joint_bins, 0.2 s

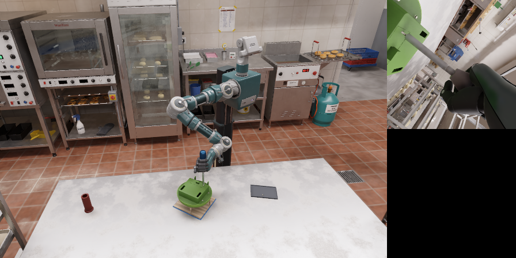R joints 34 93 -71 122 5 -107 35, 294 -585 243, -49 -87 -12, 87 -47 -16, 0, tips 35 63 103, 20 36 69, 5 35 69, -9 31 65, -21 30 63. Torso joints 734. Base. Camera 1152 -1187 1069, -70 51 -50, 60 80 -2

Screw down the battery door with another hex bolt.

128 128 128 127 128 129 128 0 128 128 128 128 128 128 128 128 128 128 128 128 128 128 128 128 128 128 128
